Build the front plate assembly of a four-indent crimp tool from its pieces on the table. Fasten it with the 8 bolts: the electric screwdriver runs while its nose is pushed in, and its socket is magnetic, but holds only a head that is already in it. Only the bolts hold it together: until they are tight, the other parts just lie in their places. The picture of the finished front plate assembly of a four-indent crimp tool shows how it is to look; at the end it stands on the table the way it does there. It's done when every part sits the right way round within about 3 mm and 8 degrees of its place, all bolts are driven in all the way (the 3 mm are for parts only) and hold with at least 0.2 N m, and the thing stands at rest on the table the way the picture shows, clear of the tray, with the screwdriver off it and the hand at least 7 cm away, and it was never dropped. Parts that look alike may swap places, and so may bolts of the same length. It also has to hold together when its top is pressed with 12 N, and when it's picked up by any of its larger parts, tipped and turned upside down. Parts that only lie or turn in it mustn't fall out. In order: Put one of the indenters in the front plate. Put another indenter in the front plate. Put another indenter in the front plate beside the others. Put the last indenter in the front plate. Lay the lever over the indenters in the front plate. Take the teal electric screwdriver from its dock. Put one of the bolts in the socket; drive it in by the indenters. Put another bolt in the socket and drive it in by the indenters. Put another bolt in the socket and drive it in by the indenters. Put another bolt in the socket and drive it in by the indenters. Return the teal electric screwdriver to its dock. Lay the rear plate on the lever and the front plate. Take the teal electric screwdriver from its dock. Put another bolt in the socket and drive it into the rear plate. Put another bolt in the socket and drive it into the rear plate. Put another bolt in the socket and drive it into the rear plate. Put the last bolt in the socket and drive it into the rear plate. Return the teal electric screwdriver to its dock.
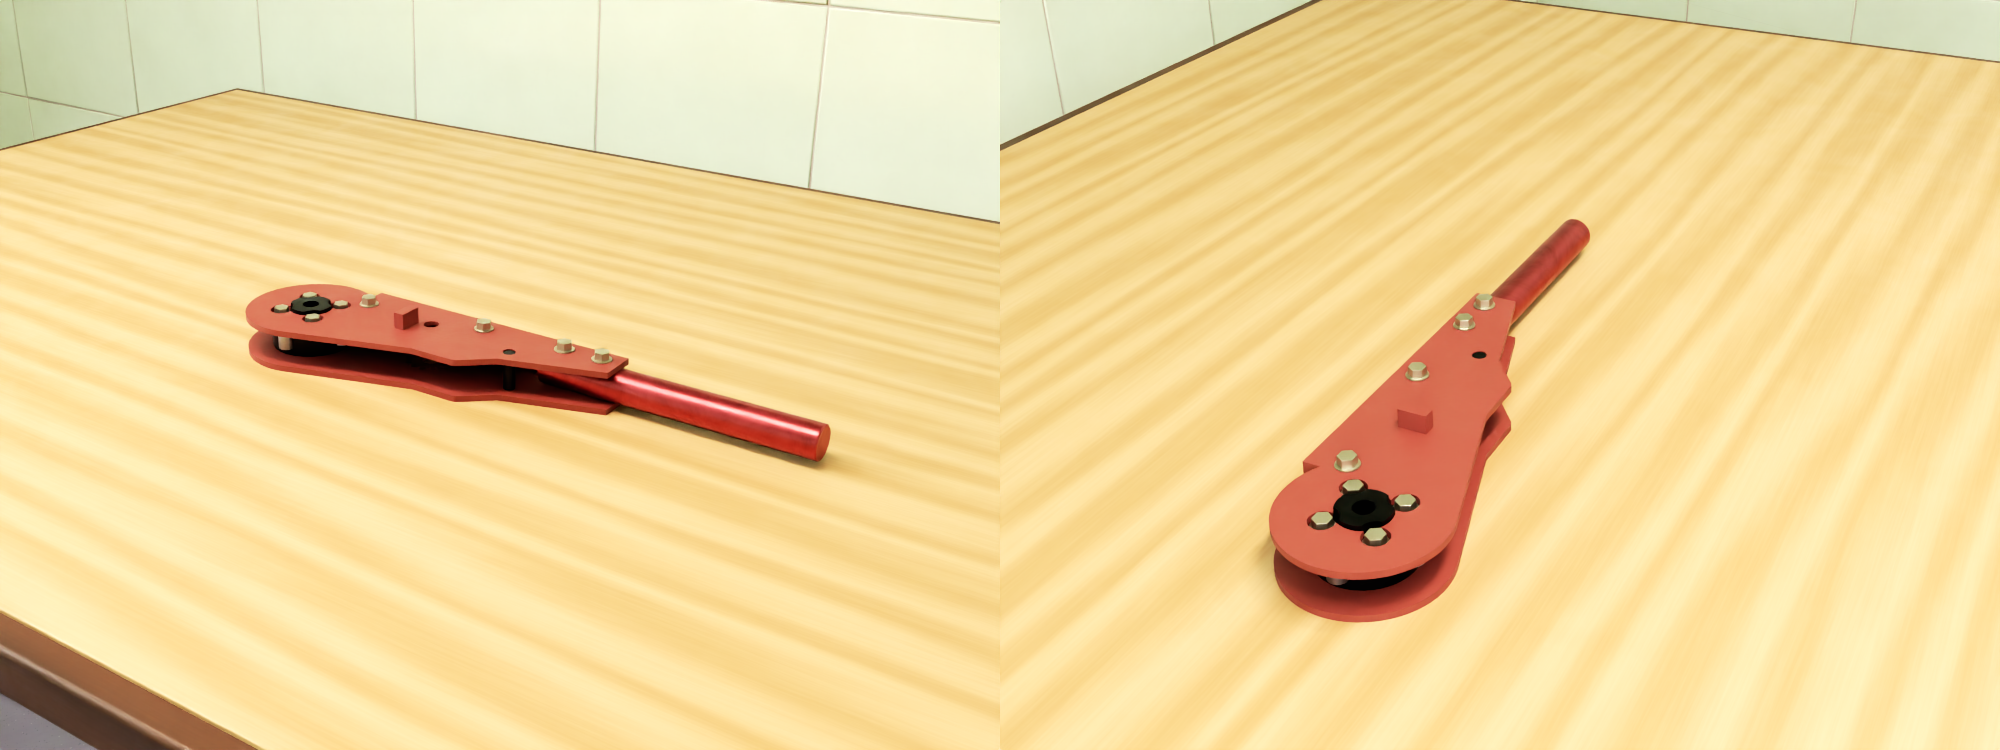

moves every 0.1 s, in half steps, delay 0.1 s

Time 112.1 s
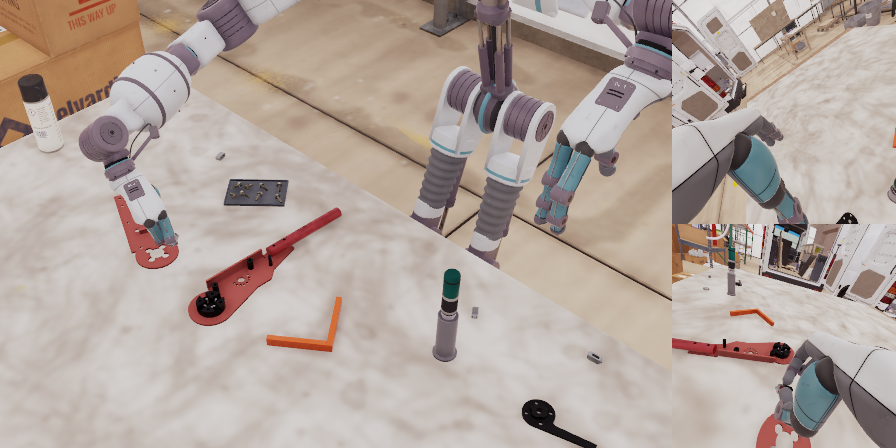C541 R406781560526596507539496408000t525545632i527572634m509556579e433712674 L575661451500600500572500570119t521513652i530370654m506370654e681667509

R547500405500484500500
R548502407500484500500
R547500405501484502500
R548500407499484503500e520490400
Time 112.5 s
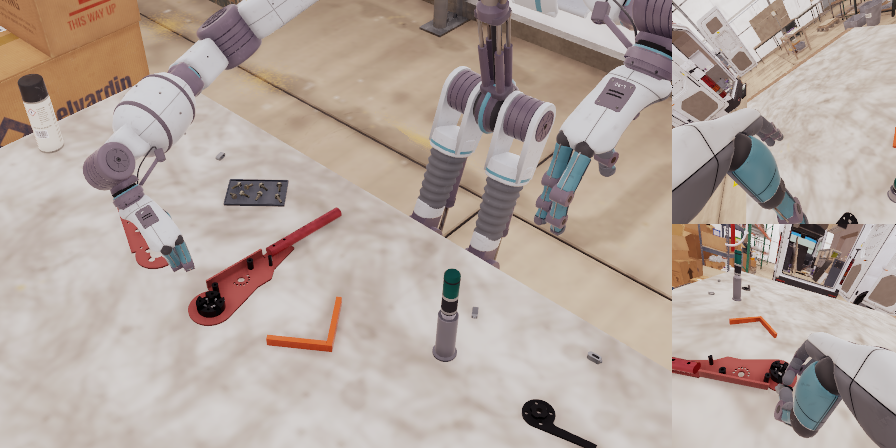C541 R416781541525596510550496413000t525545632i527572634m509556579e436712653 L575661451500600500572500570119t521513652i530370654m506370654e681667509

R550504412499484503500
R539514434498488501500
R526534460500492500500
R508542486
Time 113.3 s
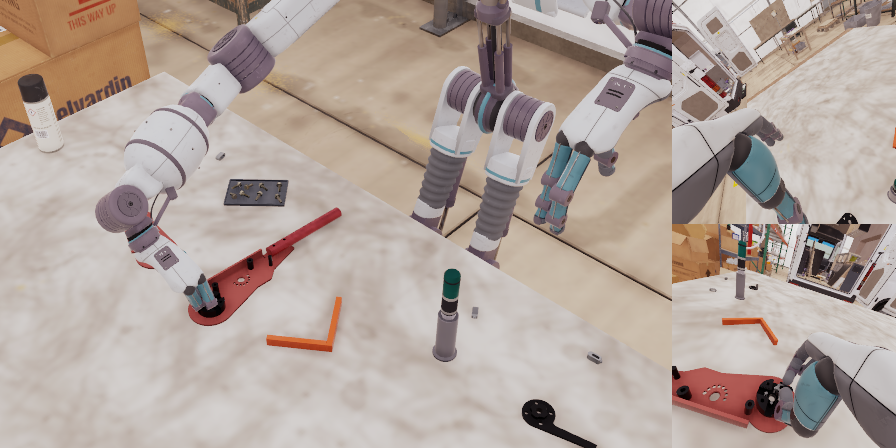C541 R424790526524596512558496418000t525545632i527572634m509556579e444712633 L575661451500600500572500570119t521514652i530370654m506370654e681668509

hold
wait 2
R500500500
hold
hold
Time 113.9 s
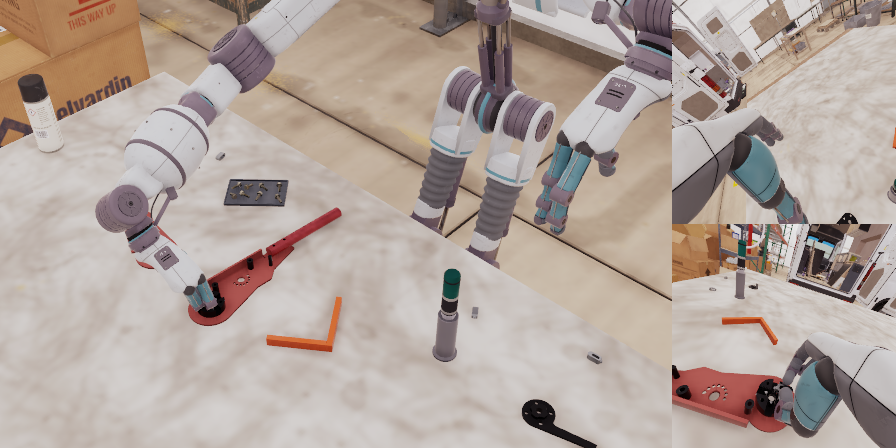C541 R424790526524596512558496418000t525545632i527572634m509556579e444712633 L575661451500600500572500570119t521513652i530370654m506370654e681668509

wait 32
Rt501505498
hold
R500502500
R497506499504500500500
R495510498510502498500
R496510495512502498500
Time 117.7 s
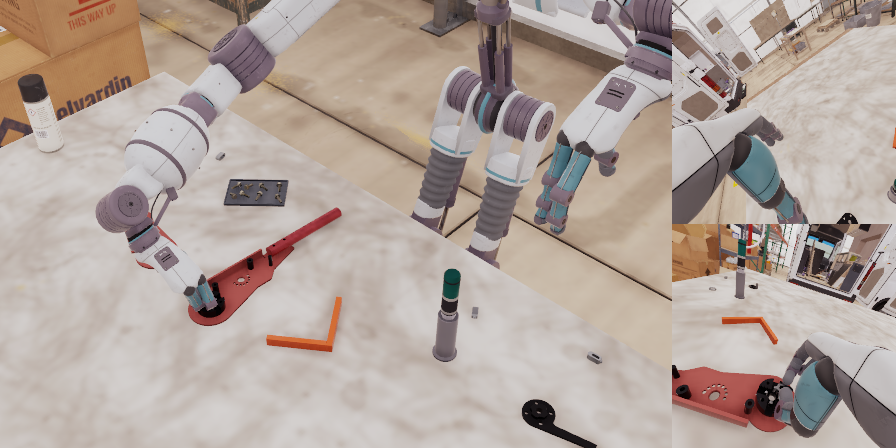C541 R424791527524596514557498418000t525545633i527572634m509556579e445712631 L575661451500600500572500570119t521513652i530370654m506370654e681668509

R496512495513502499500
R496510495
R497506497504500500500
R498506501
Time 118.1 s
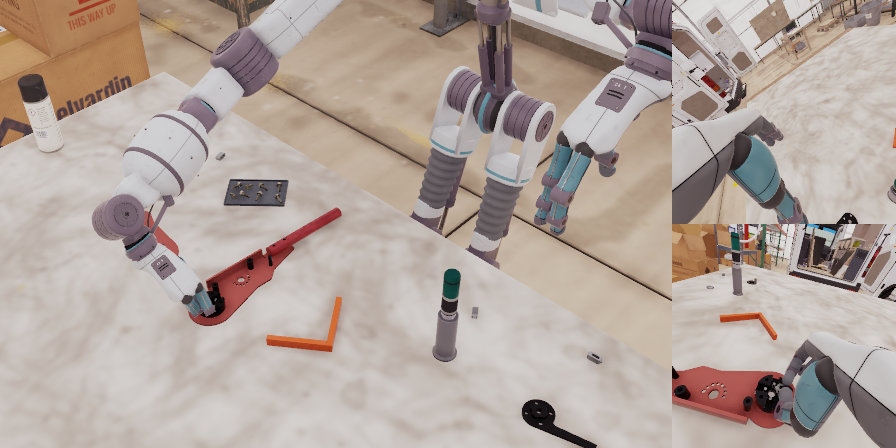C541 R423793526525595520556502417000t525545633i527572634m509556579e447710625 L575661451500600500572500570119t521514652i530370654m506370654e681668509

R500506500
R502506499i500496499
R502506499
R501508497
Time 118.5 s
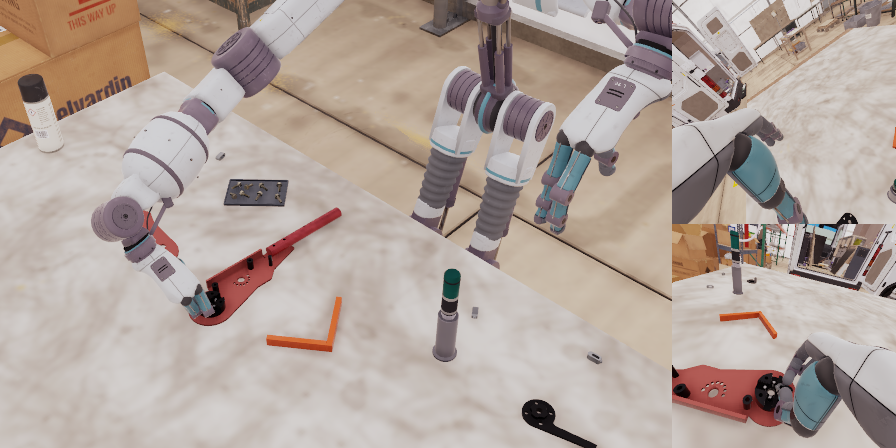C541 R423793526525595520556503417000t525545633i527572634m509556579e448709623 L575661451500600500572500570119t521513652i530370654m506370654e681668509

hold
R500500500
R502500499
hold
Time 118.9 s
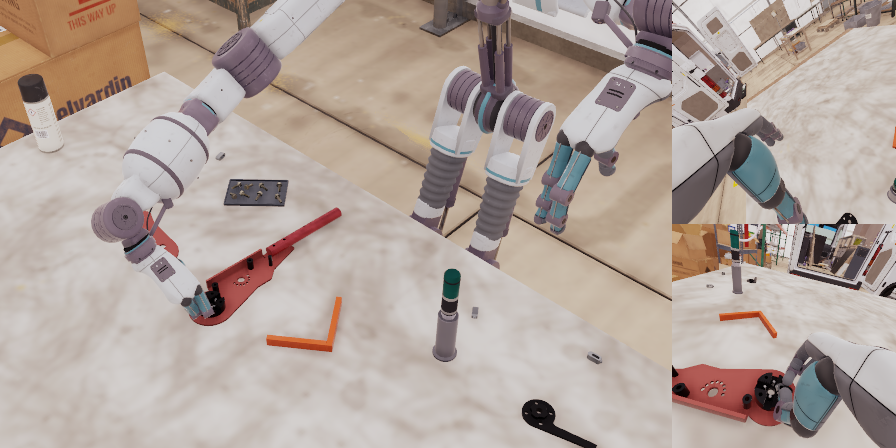C541 R423794526525595520556503418000t525544633i527572635m509556578e448709623 L575661451500600500572500570119t521513652i530370654m506370654e681668509

hold
hold
hold
hold
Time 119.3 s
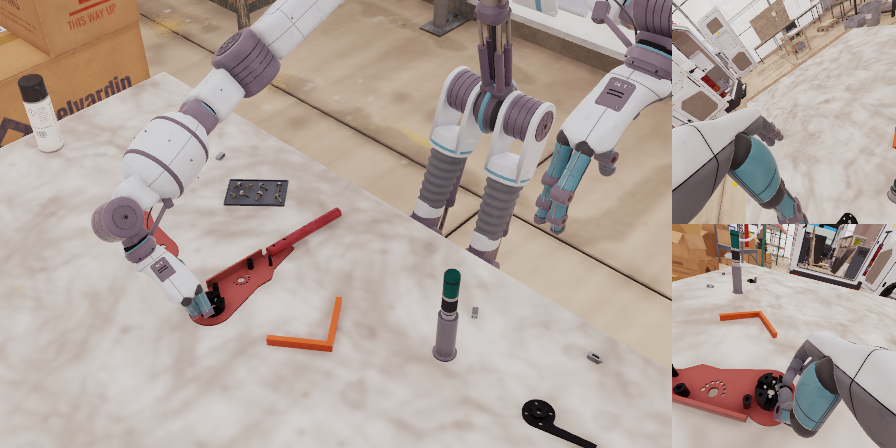C541 R423794526525595520556503418000t525544633i527572635m509556579e448709623 L575661451500600500572500570119t521514652i530370654m506370654e681668509

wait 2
R504502499
hold
R504504499
R504506499
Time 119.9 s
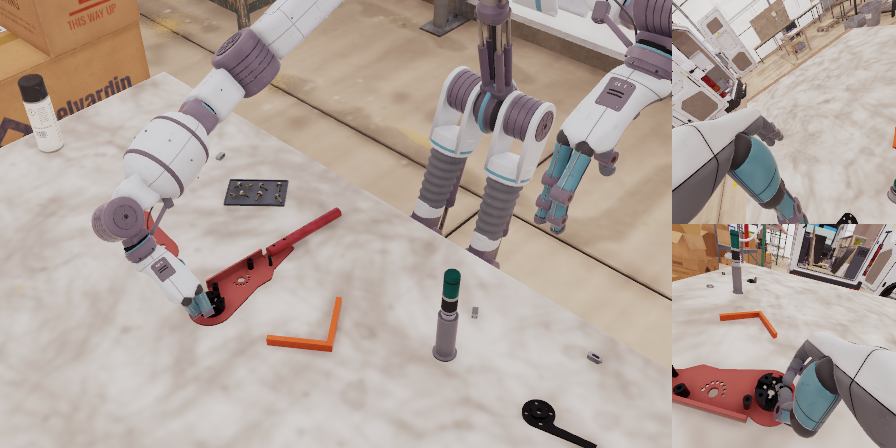C541 R423794526525595520556503417000t525544633i527572635m509556579e448709623 L575661451500600500572500570119t521513652i530370654m506370654e681668509

R503508497t500506498
R501510497
R500500500
Rt499505498i500498499
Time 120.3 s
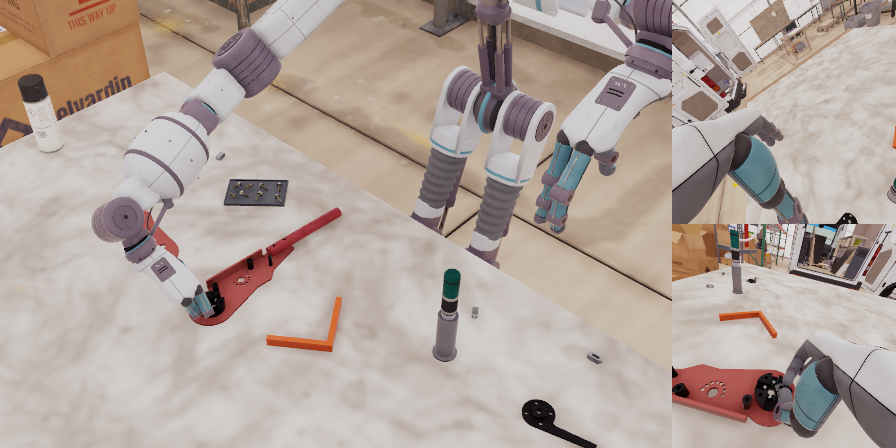C541 R423794526525595520556503417000t526544633i527571634m509556579e448709623 L575661451500600500572500570119t521514652i530370654m506370654e681668509

Rt499504498i500498499m500500502
hold
Rt500505497
Rt500506497i500497499
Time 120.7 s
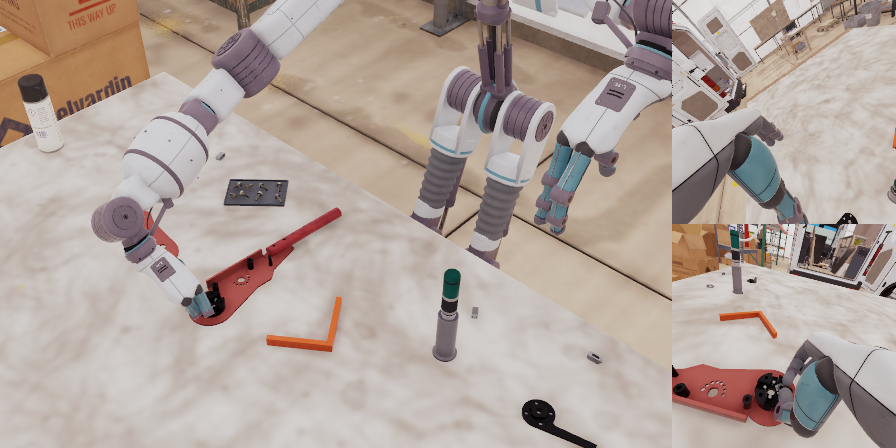C541 R423794526525595520556503418000t525544633i527572634m509556580e448709623 L575661451500600500572500570119t521513652i530370654m506370654e681668509

Rm500500499
hold
R500498500
R500492500m500500499
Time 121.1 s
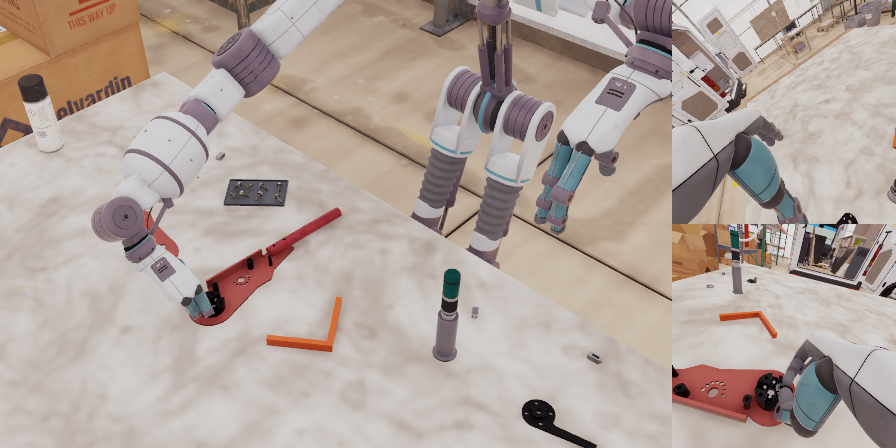C541 R423793526525595520556503417000t525544633i527572635m509556580e448709624 L575661451500600500572500570119t521513652i530370654m506370654e681668509

R500492500i501496498
R500494500
hold
hold
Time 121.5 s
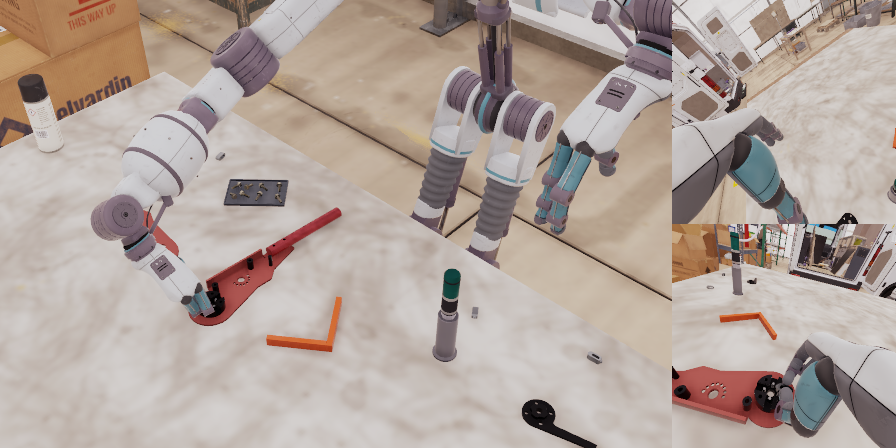C541 R423792526525595520556503418000t525545633i527572635m509556579e447709624 L575661451500600500572500570119t521513652i530370654m506370654e681668509

hold
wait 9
Rt501504498
Ri501495497
hold
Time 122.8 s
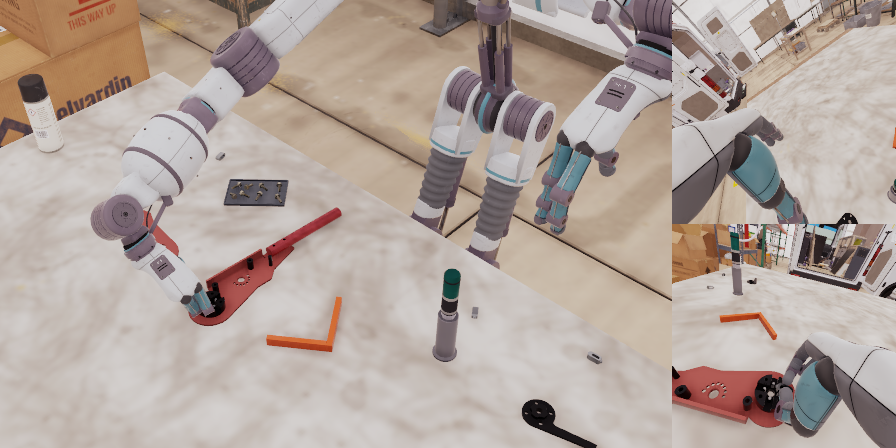C541 R423792526525595520556503418000t525545633i527572635m509556579e447709624 L575661451500600500572500570119t521513652i530370654m506370654e681668509

hold
hold
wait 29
R500500500501500502500
R502502499501496508500
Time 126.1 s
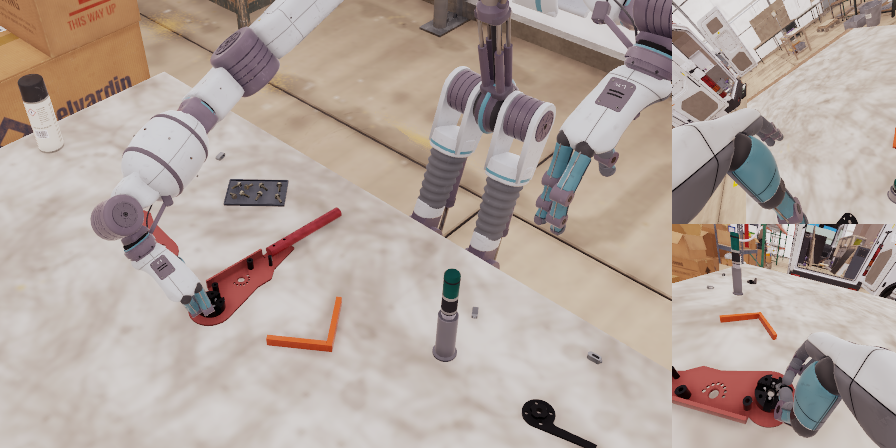C541 R423792526525595520556503418000t525545633i527572635m509556579e447709624 L575661451500600500572500570119t521514652i530370654m506370654e681668509

R502504499503492514500
R500504500
R500504500500498504500
Rt500504498
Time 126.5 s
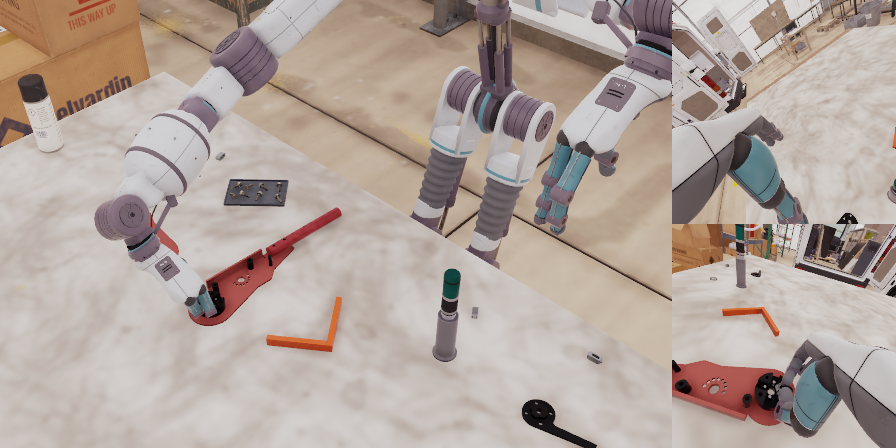C541 R423793526518596522559508420000t525545633i527572635m509556579e447709625 L575661451500600500572500570119t521514652i530370654m506370654e681668509

R501506502
R498504501
R500506500t500505498
hold
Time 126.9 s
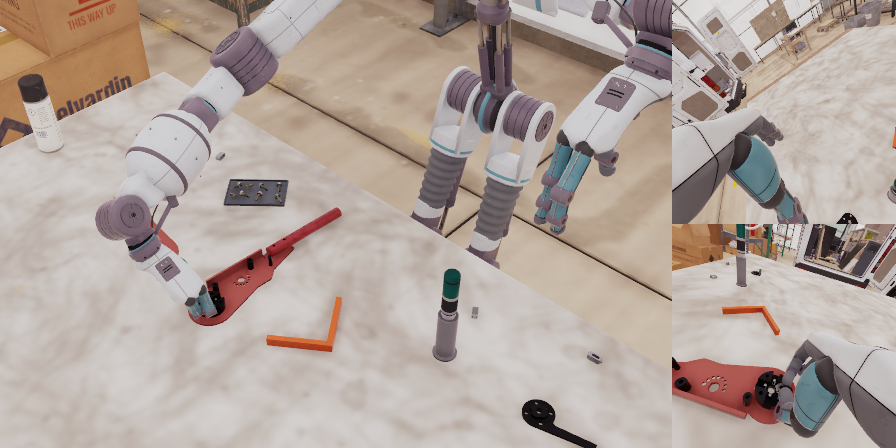C541 R423794526517596522559508420000t525544633i527572634m509556579e447710625 L575661451500600500572500570119t521514652i530370654m506370654e681668509

R500506500
R499508498
R500500500
R504500500
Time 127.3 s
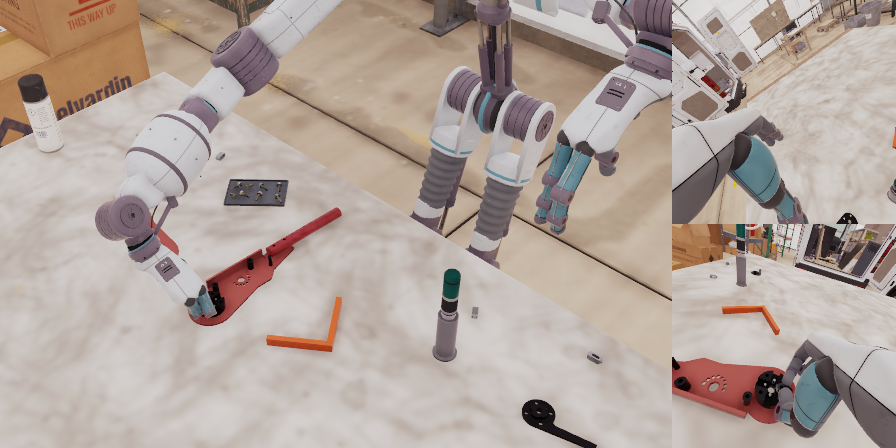C541 R422794526517596522559508420000t524544633i528572634m509556579e447710625 L575661451500600500572500570119t521514652i530370654m506370654e681668509

hold
R502500499
hold
hold
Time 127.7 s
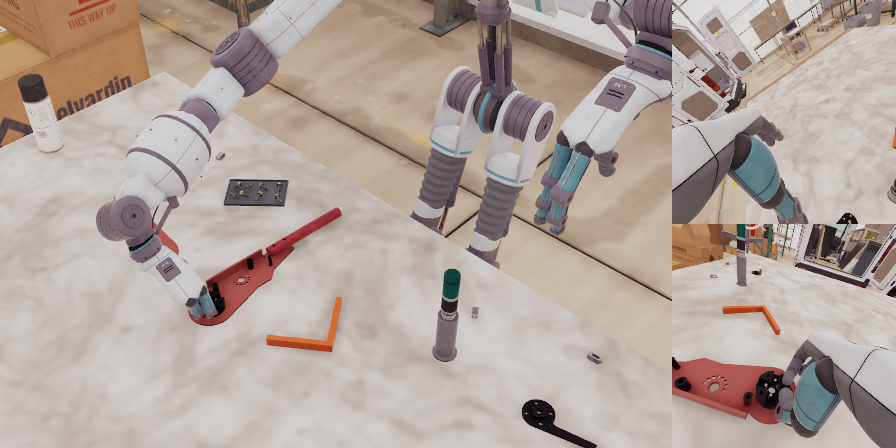C541 R423794526517596522559508420000t524545633i528572634m509556579e447710626 L575661451500600500572500570119t521514652i530370654m506370654e681668509

hold
R500502500
R502502499502498499500t501505498
R502502499
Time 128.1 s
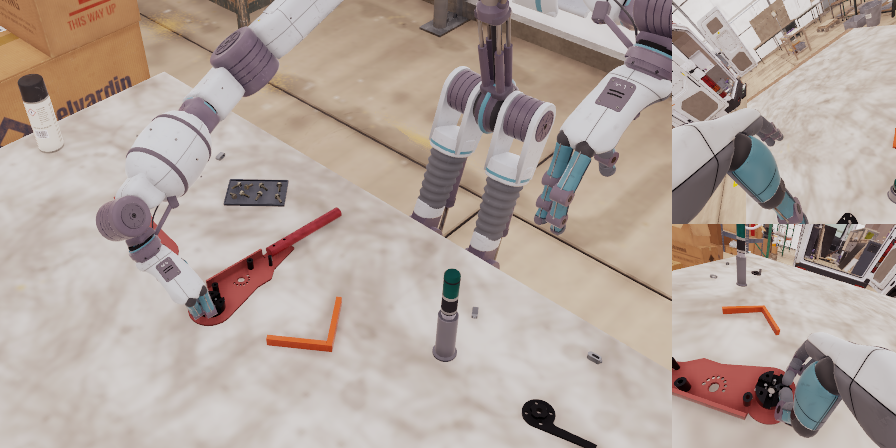C541 R423794526517596522559508420000t524545633i528571634m509556579e447710625 L575661451500600500572500570119t521513652i530370654m506370654e681668509

R502502499t501505498
R500504500
R500504500
R499504498
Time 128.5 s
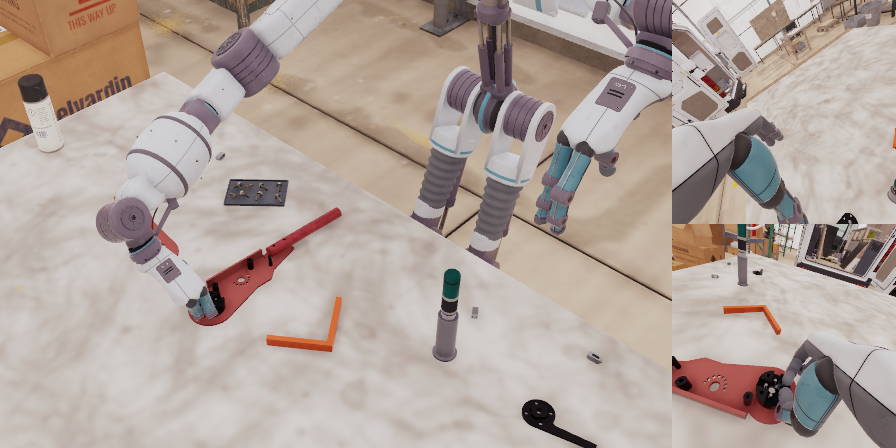C541 R423795526517596523560508420000t525545633i528571634m509556579e447710624 L575661451500600500572500570119t521513652i530370654m506370654e681668509

R499506498
R499508498i500496499
R500500500
hold
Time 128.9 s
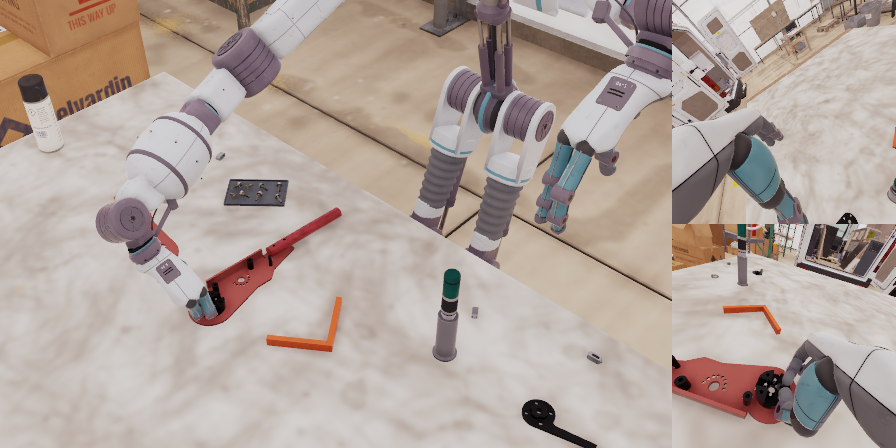C541 R423795526517596523560508420000t525545633i527571634m509556579e448709624 L575661451500600500572500570119t521514652i530370654m506370654e681668509

R499502498t501506497
hold
hold
hold
